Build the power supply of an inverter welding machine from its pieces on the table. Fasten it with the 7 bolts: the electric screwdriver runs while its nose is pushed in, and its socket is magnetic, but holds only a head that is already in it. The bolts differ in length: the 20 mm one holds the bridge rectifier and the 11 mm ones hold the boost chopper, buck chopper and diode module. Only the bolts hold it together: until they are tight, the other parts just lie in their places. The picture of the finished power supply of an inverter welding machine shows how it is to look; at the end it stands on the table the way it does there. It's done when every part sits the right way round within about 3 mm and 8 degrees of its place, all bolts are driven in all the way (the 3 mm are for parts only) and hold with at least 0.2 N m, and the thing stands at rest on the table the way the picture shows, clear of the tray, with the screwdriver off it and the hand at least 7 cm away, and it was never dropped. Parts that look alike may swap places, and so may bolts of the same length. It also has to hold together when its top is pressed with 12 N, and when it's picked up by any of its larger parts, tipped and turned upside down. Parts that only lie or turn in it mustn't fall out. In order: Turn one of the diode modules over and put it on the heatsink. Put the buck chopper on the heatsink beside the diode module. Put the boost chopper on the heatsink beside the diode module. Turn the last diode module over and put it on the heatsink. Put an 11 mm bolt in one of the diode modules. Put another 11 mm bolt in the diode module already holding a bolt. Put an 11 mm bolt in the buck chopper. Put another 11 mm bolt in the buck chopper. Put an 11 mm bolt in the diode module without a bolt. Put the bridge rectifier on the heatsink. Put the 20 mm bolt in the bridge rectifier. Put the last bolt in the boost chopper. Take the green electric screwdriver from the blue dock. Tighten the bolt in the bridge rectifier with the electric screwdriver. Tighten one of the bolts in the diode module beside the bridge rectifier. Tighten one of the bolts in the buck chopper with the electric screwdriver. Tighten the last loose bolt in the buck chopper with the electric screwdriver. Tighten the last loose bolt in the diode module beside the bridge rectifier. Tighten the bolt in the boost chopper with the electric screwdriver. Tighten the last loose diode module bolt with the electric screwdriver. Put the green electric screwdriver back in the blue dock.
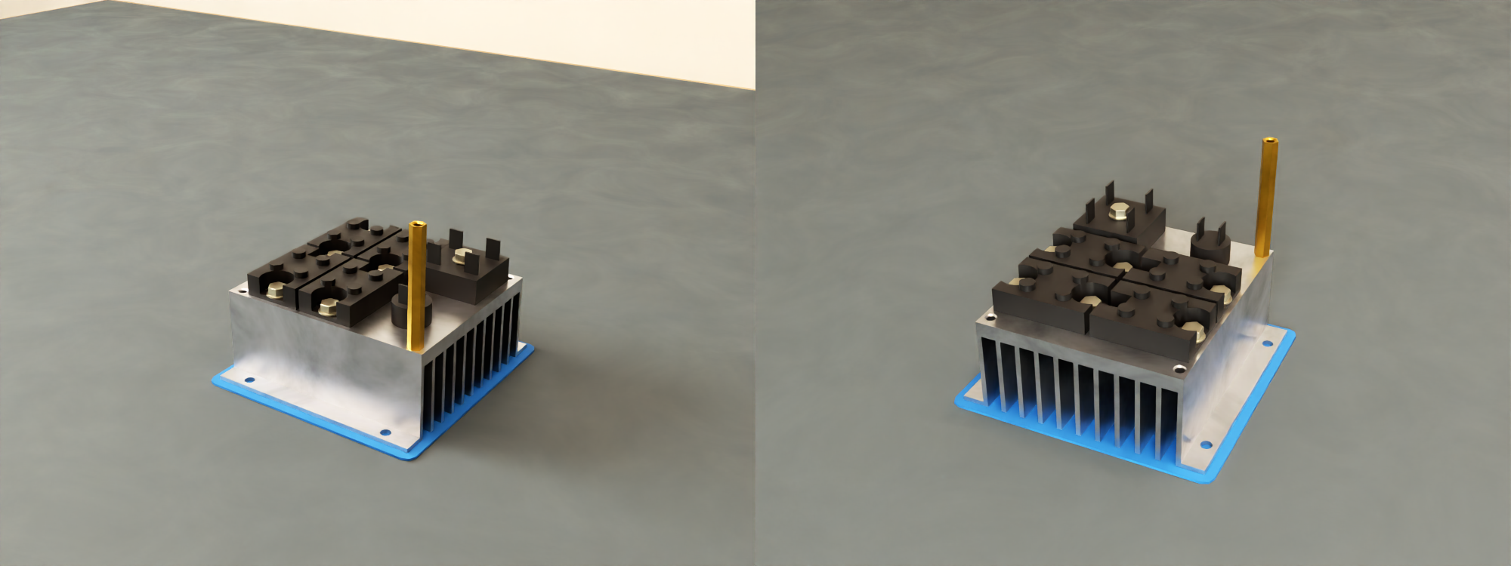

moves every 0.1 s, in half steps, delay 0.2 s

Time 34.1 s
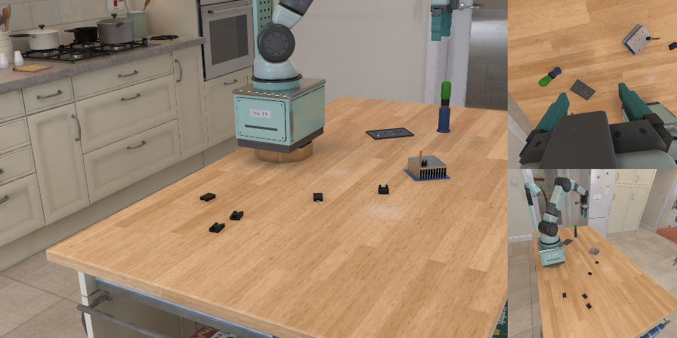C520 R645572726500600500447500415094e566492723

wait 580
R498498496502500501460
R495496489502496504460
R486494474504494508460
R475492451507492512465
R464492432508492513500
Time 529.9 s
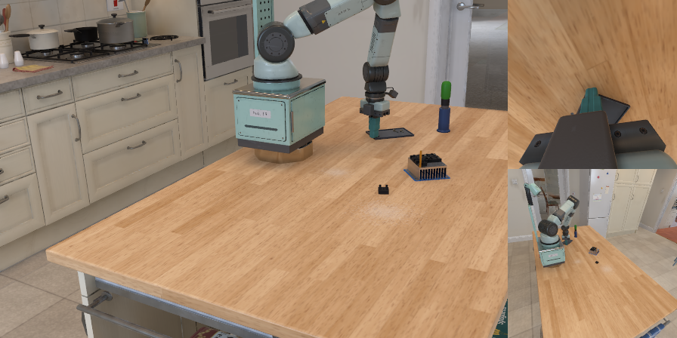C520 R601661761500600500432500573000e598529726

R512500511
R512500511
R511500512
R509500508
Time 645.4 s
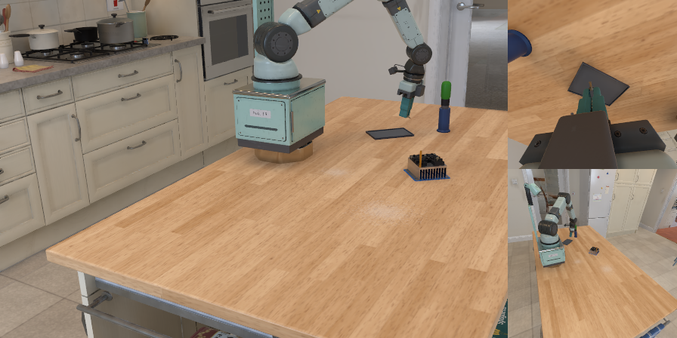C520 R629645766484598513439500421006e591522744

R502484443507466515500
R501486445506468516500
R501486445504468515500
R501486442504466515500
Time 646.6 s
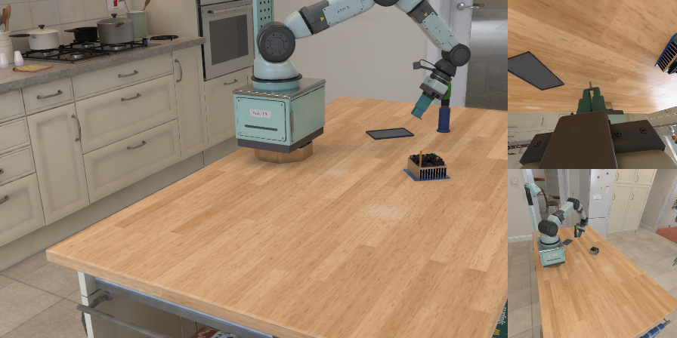C520 R629635729445583493513500401006e600534725

R493498439494466515500
R492498441494464515500
R492500441493464514500
R491500443491466513500
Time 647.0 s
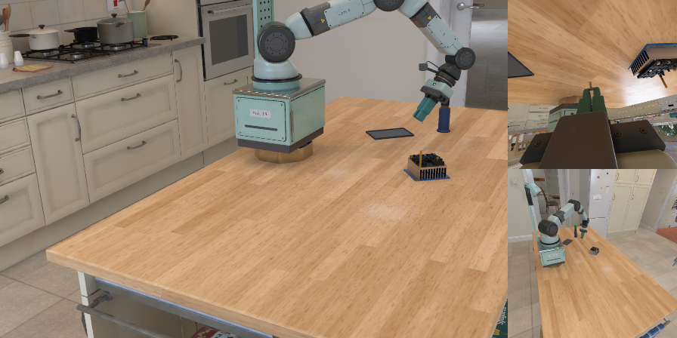C520 R627635716440576476537500407006e601537724

R491500443491466513500
R491498443489466512500
R491500443489466512500
R490500444488464511500
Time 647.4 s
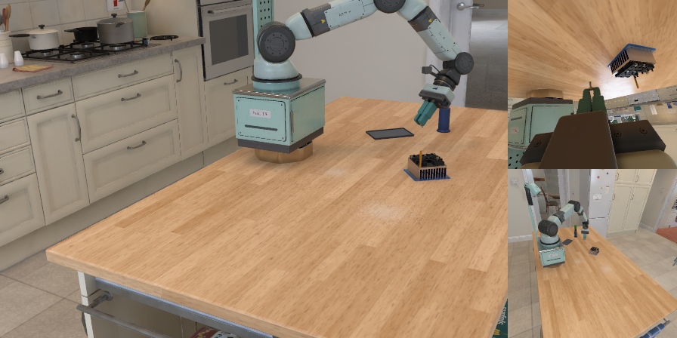C520 R625635703441568457559500420006e601537726

R488500446488464511500
R489502449486466510500
R487504445486466510500
R487506448487466508500
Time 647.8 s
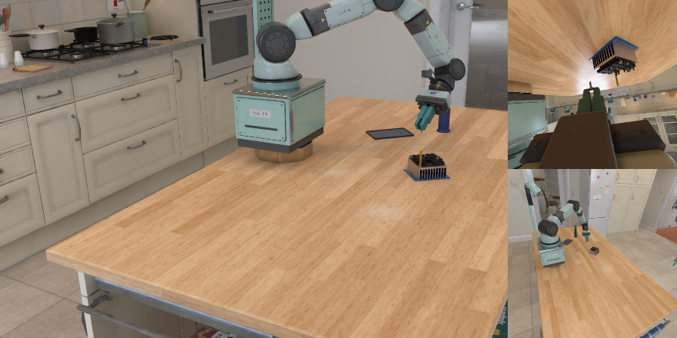C520 R623634692450559437578500438006e601537729

R487506448485466507500
R487506452484466506500
R488508453484466506500
R489510456485466504500
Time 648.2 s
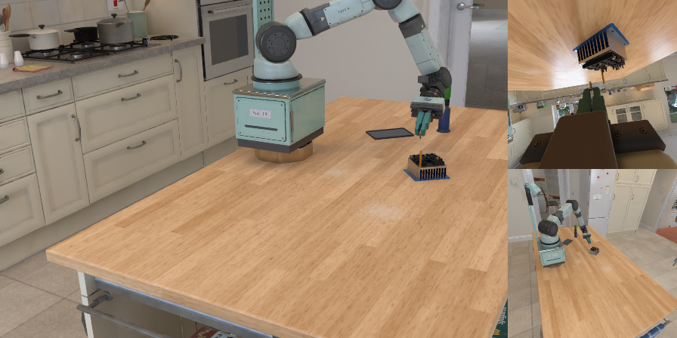C520 R620636682462550422590500456006e600536732

R488512458485466504500
R487514462483466503500e499528548
R488514465484466501500
R489516473486466500500
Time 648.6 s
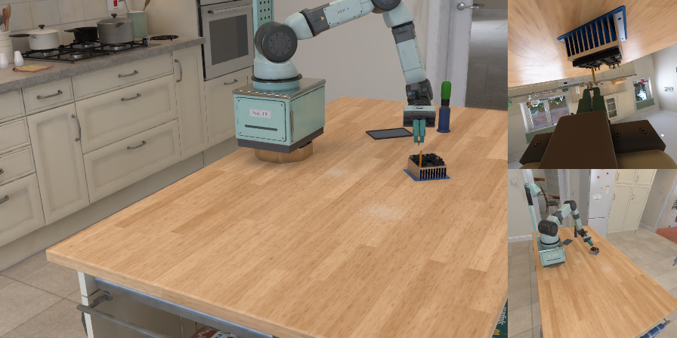C520 R617638671484537409599500483006e601541741

R489522480486468500500
R493520488488476499500
R497514493494486498500
R501508498498492499500
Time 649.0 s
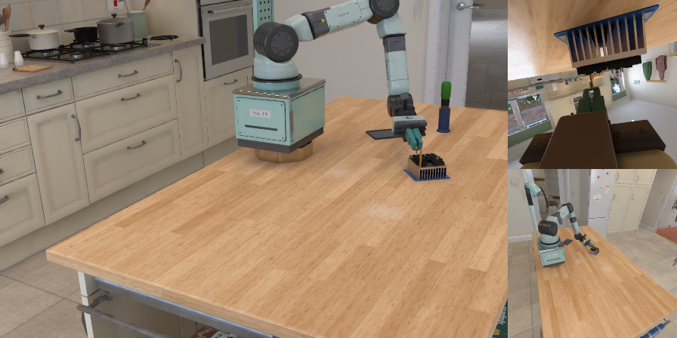C520 R615641666504528404600500504006e600549749

hold
hold
hold
hold
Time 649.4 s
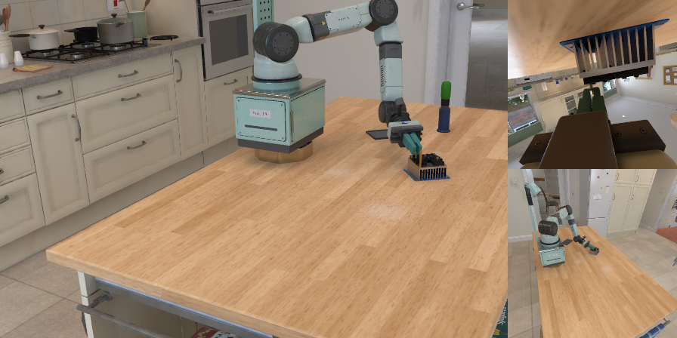C520 R614643665512525404599500512006e600553752

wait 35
R500504500
R500508500
R498512499
R500514500
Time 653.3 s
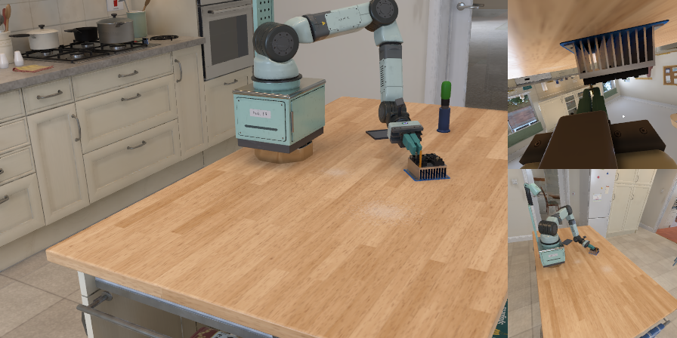C520 R614644665511525404599500512006e601554751

R499514502
R499510502
hold
R500502500
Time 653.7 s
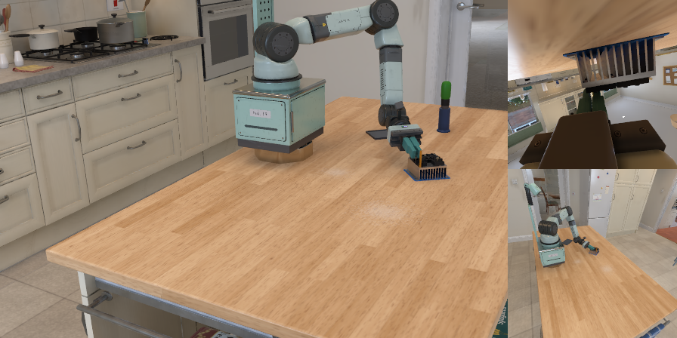C520 R614647665512525404599499512006e601556751

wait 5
R500500500499500502514
R500500500499500502504
hold
hold
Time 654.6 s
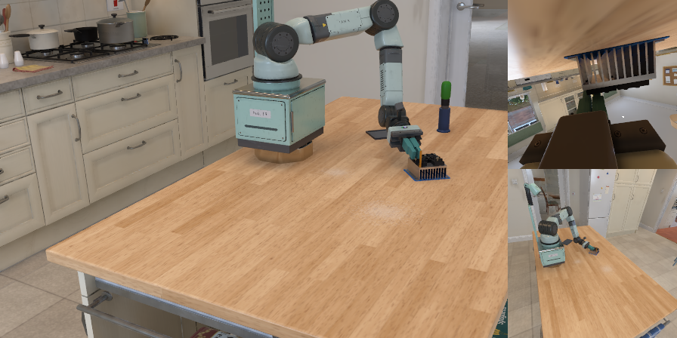C520 R614647665511525404599500512007e601557751

hold
hold
hold
hold
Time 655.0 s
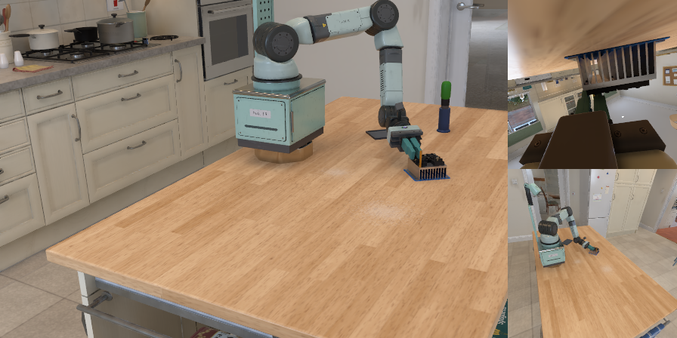C520 R614647665511525404599500512010e601557751

hold
hold
hold
hold
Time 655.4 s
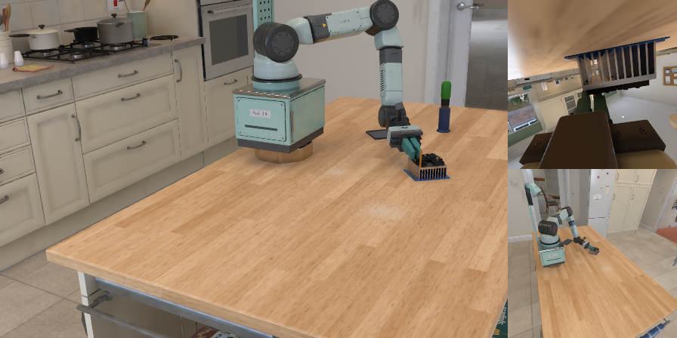C520 R614647665511525404599500512010e601557751

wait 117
R500494500
R500484500501502498500
R502462504506504499500
R505440511509508501540
R512426525513512502540
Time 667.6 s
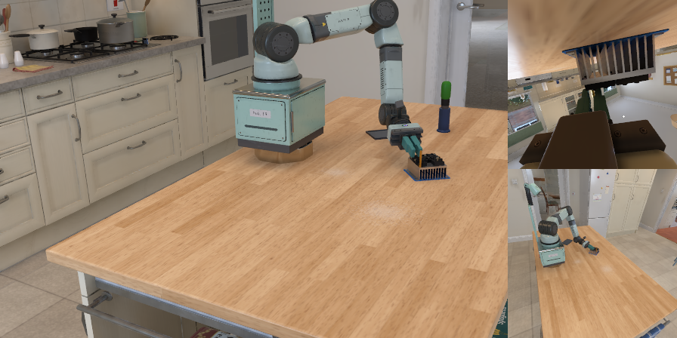C520 R614643665510527404599500510010e600552751

R517424538519518501540
R523426552523520501534
R531432565526522501500
R534444574527522499500
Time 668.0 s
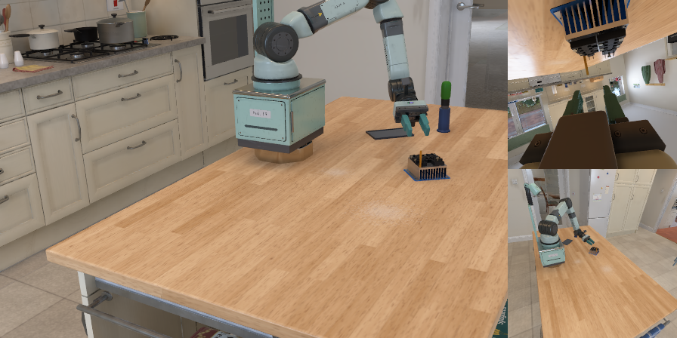C520 R618627673499539408600500499055e594528746

R537450581526522498500
R541456586527524496500
R543464590528524495500
R541472589525524495500
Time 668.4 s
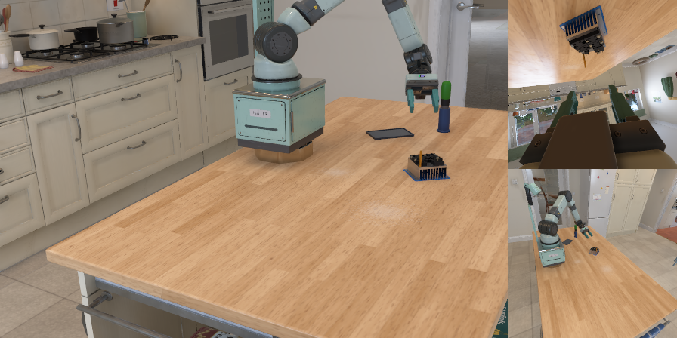C520 R626616690486557419598500482060e588516740

R542474594526524494500
R542478594524522493500
R543480593526522491500
R544484595526522491500
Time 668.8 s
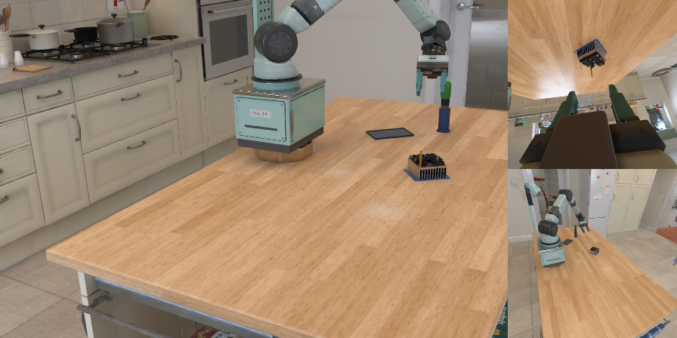C520 R635610710476572434594500466060e588515738

R544488595524524490500
R545492596523524487500
R544494591525524485500
R543498593525524485500
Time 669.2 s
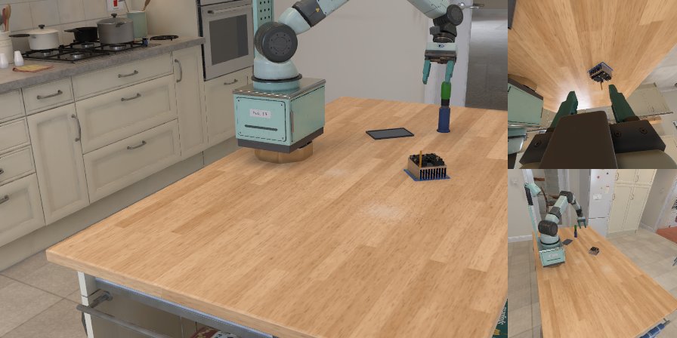C520 R644607728473583451588500452060e590518739

R542502594523522484500
R541504593521522483500
R542504591522524481500
R543510593522526481500
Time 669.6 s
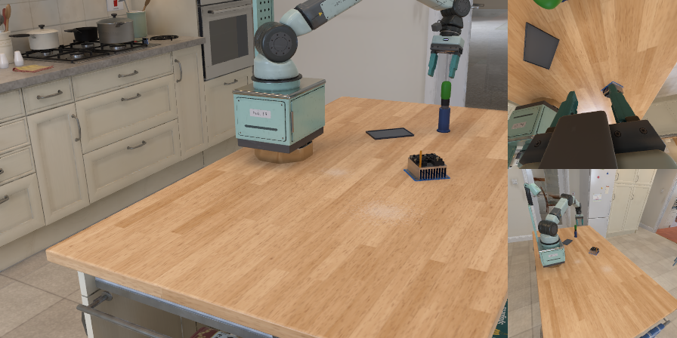C520 R654606750478593472577500437060e594526742

R539514588521524480500
R535522580520524477500
R531526567519524476500
R524540550516520480500
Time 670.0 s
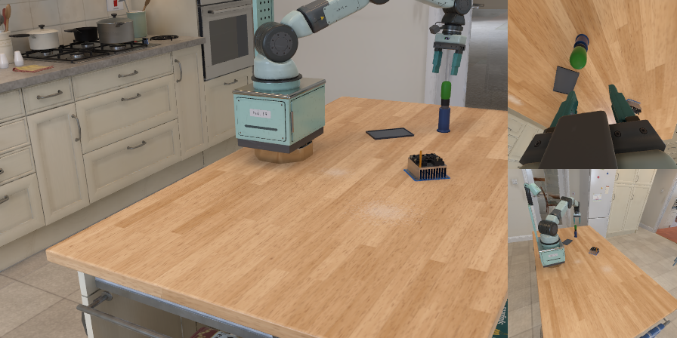C520 R662609767486598488566500425060e596532745

R514556529513516485500
R508570513507510490500
R504574505
R502568501
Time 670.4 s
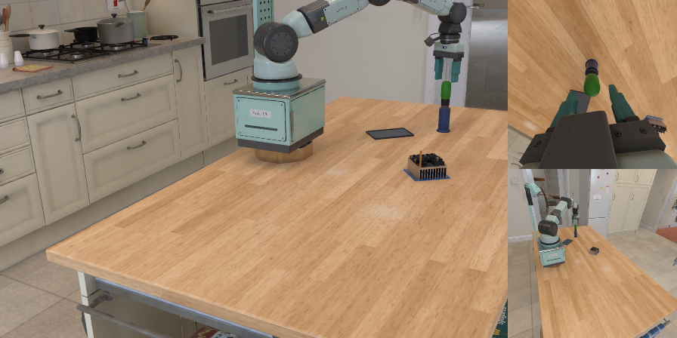C520 R667620776499600500554500416060e596534747

R501552498
R501536498
R498526499
R500512500
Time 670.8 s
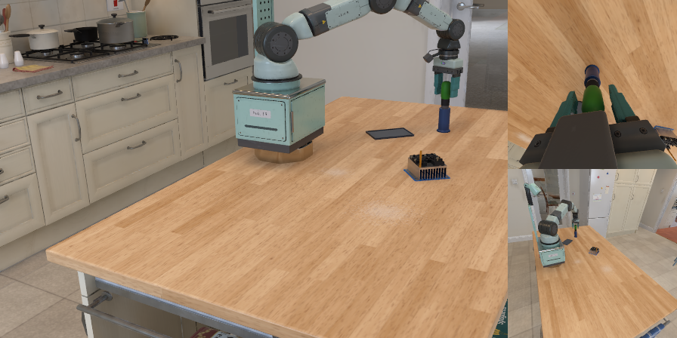C520 R667631776500600500554500416060e598539748

hold
hold
R500500500500500500460
R500500500500500500460
R500500500500500500460
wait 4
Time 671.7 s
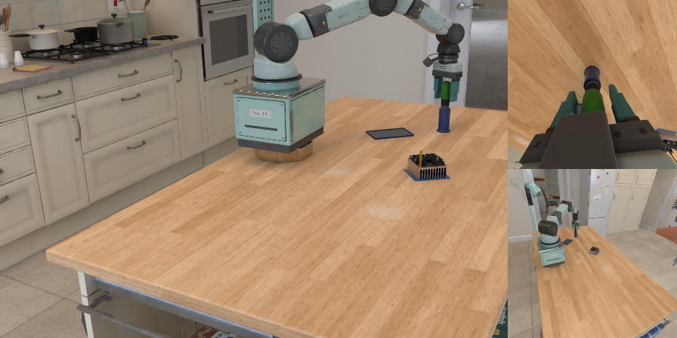C520 R667634776500600500555500416060e599541748

R500500500500500500460
R500500500500500500490
R500500500500500500490
R500500500500500500490
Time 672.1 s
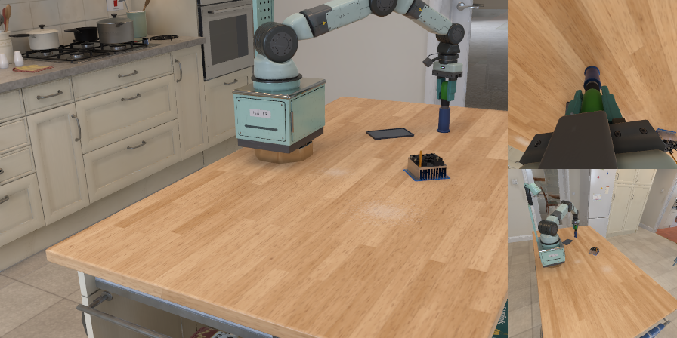C520 R667634776500600500555500416035e599541748

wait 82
R500494500
R500482500
R500462500
R503434499
R504414498
R501400498
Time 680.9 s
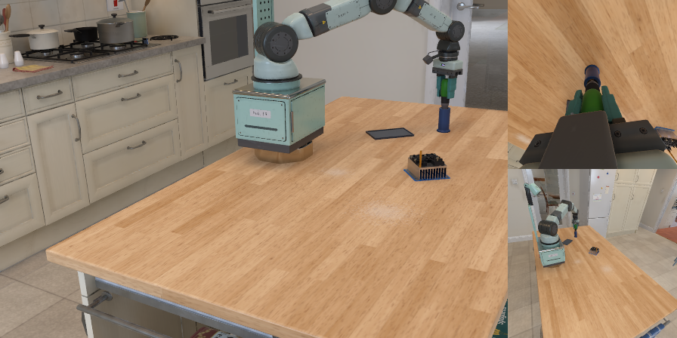C520 R667629776500600500555500416035e597537748

R497400491500504500500
R490412469500508500500
R482426444500512500500
R476440425500514500500
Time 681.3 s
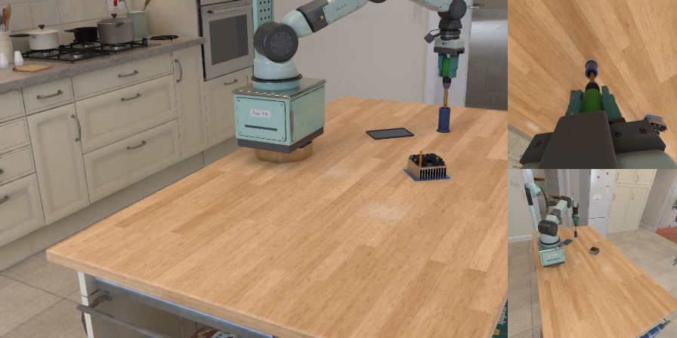C520 R667611775500600500554500416035e594529746

R473458416500514500500
R472468406500512500500
R469474404499512502500
R469480404499512502500
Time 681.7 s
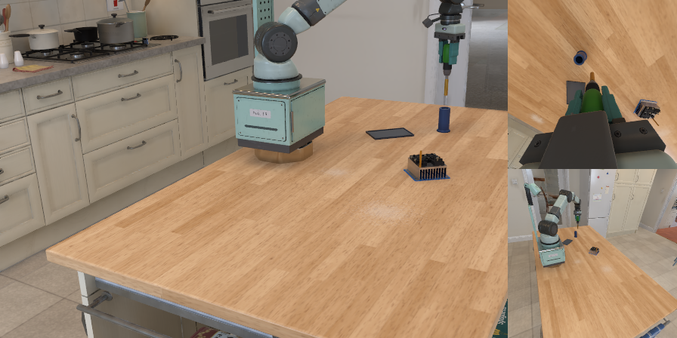C520 R661597758500600500544500410035e586511735

R471486405500512500500
R469490404500512500500
R467492403500512500500
R467494400499512502500
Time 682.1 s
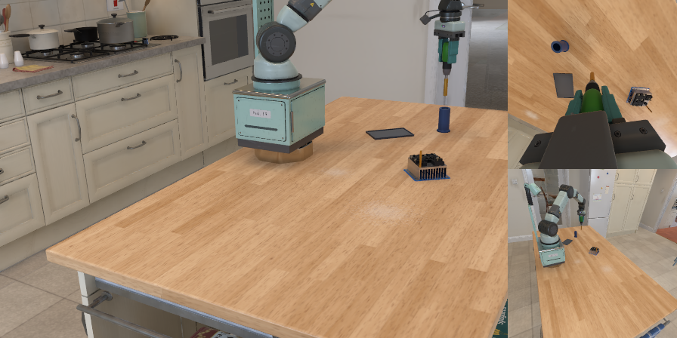C520 R654594738500600500536500407035e579503725

R468498401499512502500
R468502401500512500500
R468506398500512500500
R468506398500512500500
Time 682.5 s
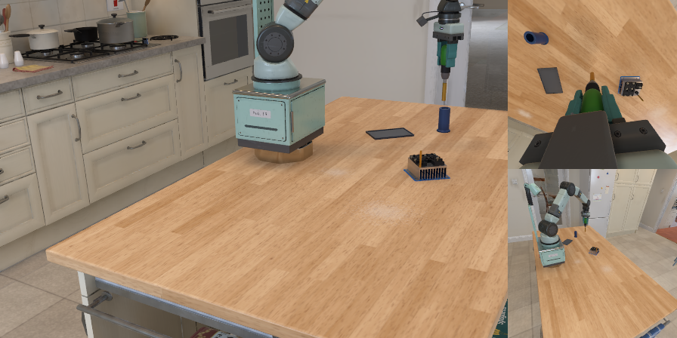C520 R647593717500600500528500404035e574498716

R467506403499512502500
R467510400499512502500
R471514405500512500500
R469520404500514500500e495504468
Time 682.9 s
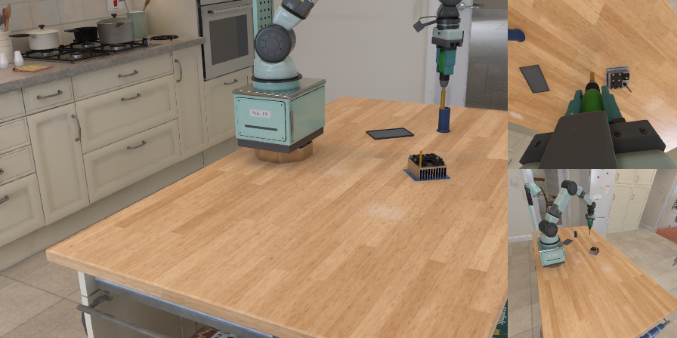C520 R640595695499600500519500402035e570496707

R468526405500512500500
R471534412500512500500
R475542420500512500500
R481548436500512500500
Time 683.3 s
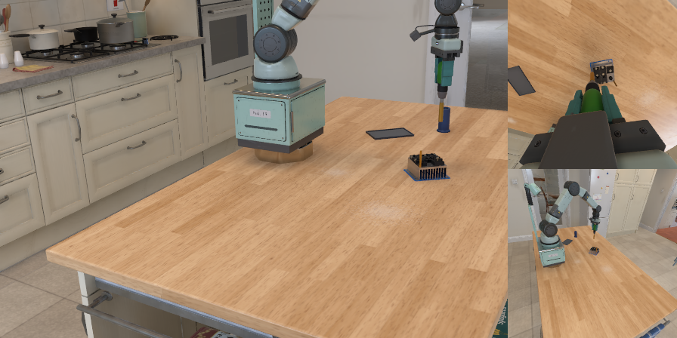C520 R634599677500600500511500401035e569497702

R487550452500510500500
R494548474498508499500
R497542486
R498528496500502500500
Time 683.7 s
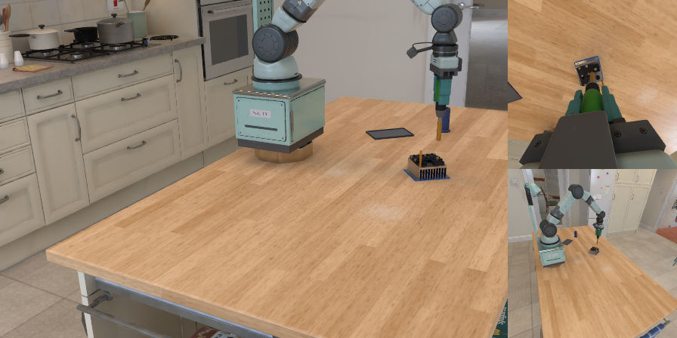C520 R629611662500600500501500400035e573503693

R498514499
hold
R500500500
hold
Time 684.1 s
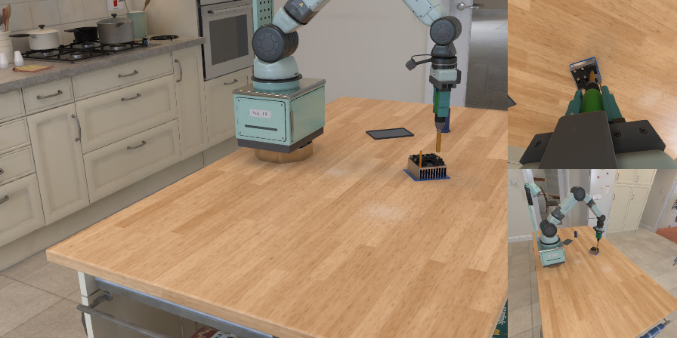C520 R628616661500600500500500400035e574505692

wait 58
R500502500
R500508500
R500512500
R500512500
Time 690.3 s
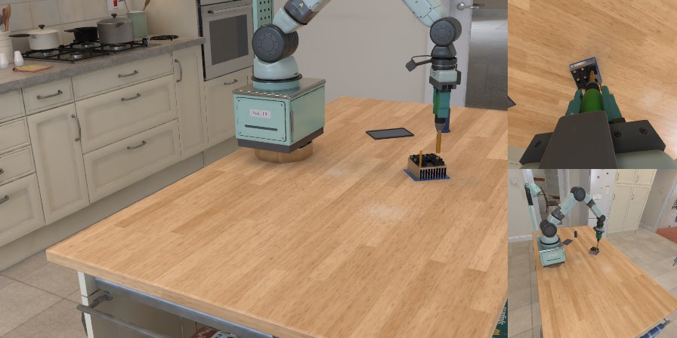C520 R628617661500600500500500400035e575505691

R500510500
R500506500
R500504500
R501502498
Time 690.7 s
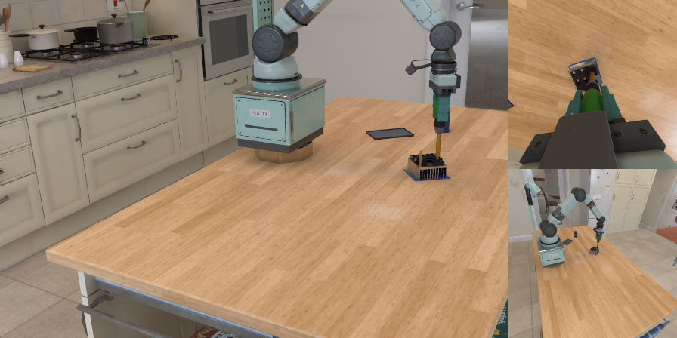C520 R628620661500600500500500400035e576506691

R501504498
R500506500
R499508502
R499512502
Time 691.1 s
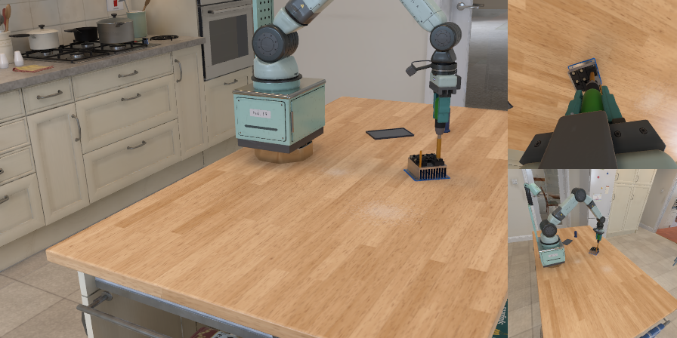C520 R629620661500600500500500400035e576507691

R498514503
R498514503
hold
R500508500
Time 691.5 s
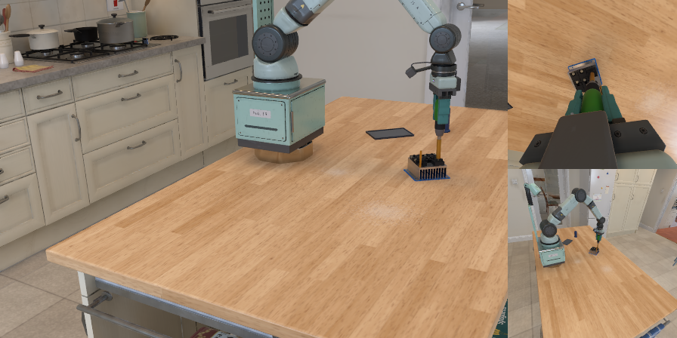C520 R629621661500600500500500400035e576507690

hold
hold
hold
hold
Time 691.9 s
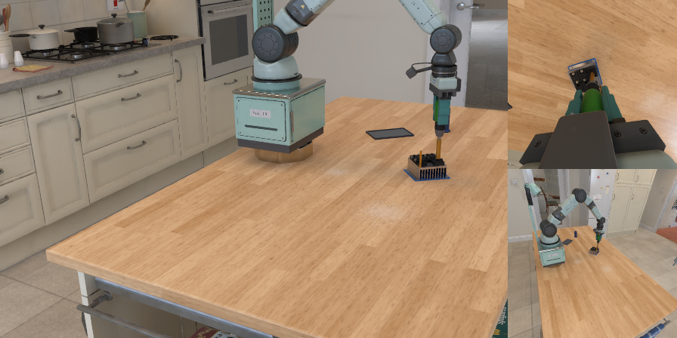C520 R629622661500600500500500400035e577508690

hold
hold
hold
R499510502
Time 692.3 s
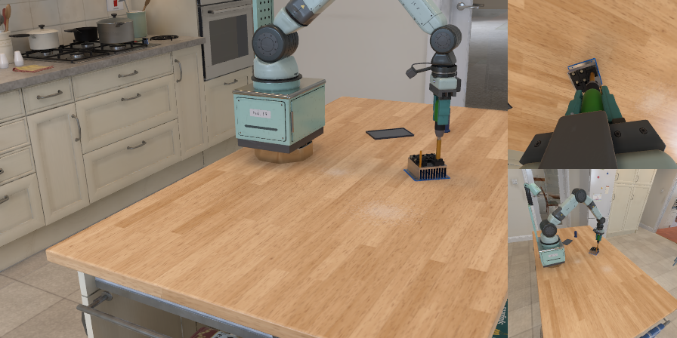C520 R629622661500600500500500400035e577508690

R499512502
hold
hold
hold
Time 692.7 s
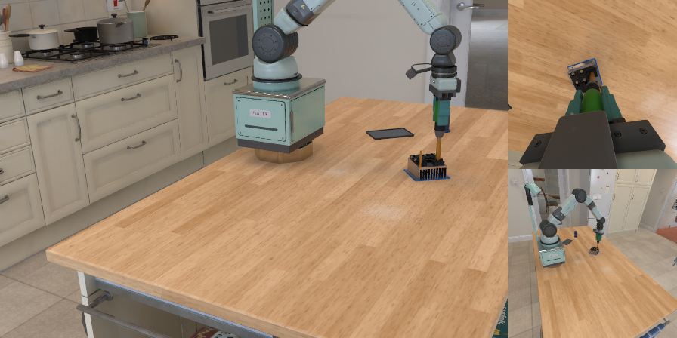C520 R629622661500600500500500400035e577508690

hold
hold
R499510502
hold
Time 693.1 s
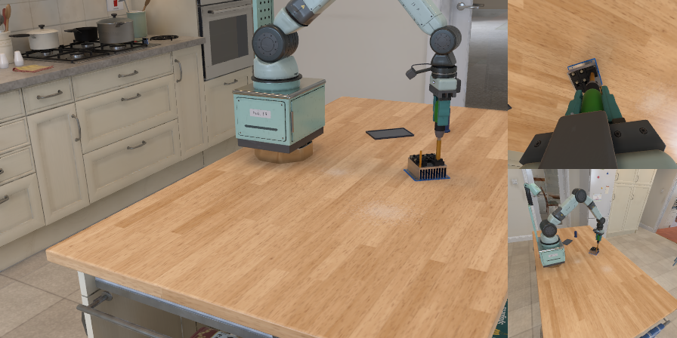C520 R629622661500600500500500400035e577508690

R500510500
hold
hold
hold
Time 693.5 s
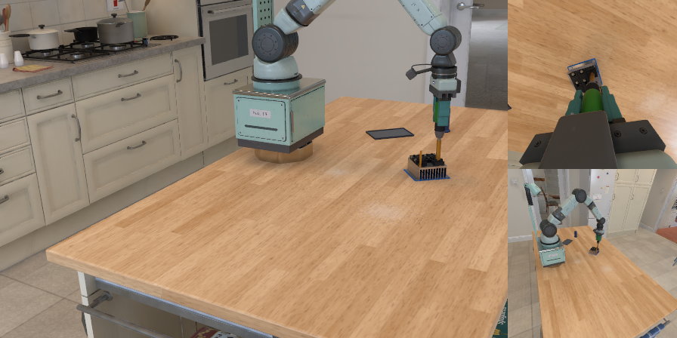C520 R629623661500600500500500400035e577508690

hold
hold
hold
R499510502
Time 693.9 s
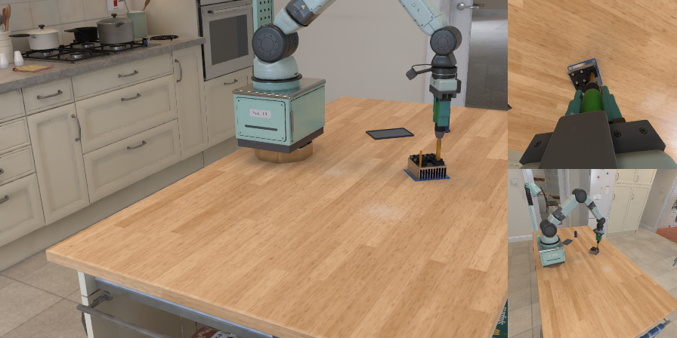C520 R629623661499600500500500400035e577508690

hold
hold
R498510499
hold
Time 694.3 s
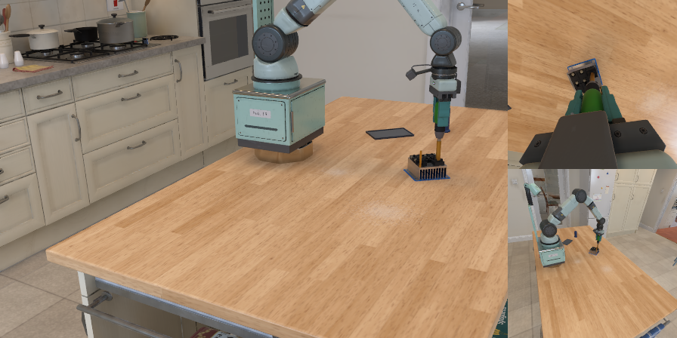C520 R629623661500600500500500400035e577508690

hold
R499510502
hold
R499510502
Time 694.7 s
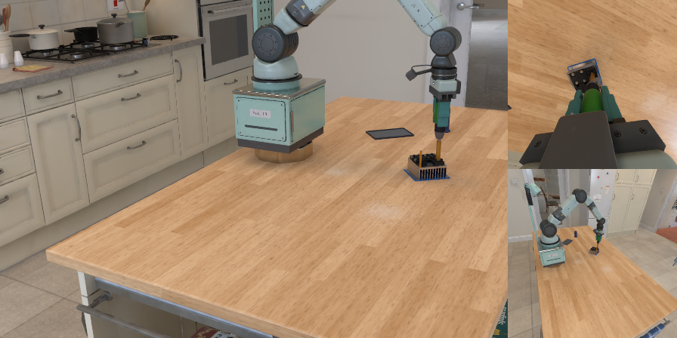C520 R629623661500600500500500400035e577509690

hold
R500510500
hold
hold
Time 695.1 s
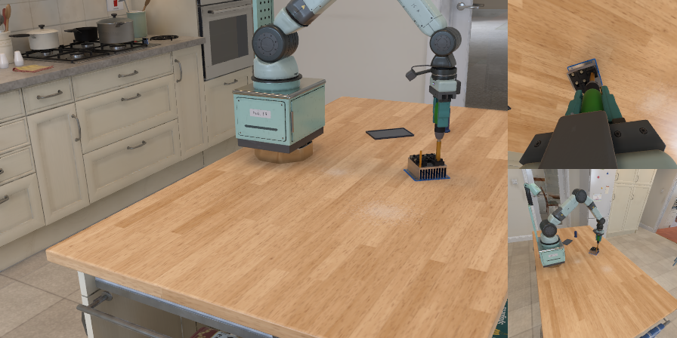C520 R629623661500600500500500400035e577509690

hold
hold
hold
hold
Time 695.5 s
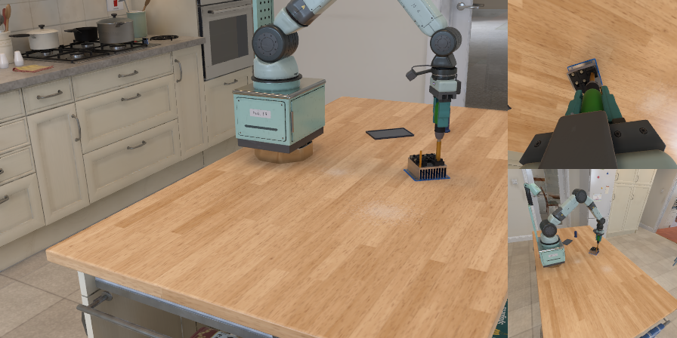C520 R629623661500600500500500400035e577509690

hold
hold
hold
hold
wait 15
